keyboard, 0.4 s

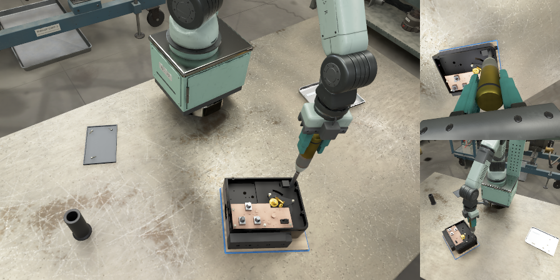R 287 587 439, 2 100 -5, 100 -1 6, 34. Camera 829, 6 80 60, 100 -8 0

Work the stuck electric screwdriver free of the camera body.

> f6 x34
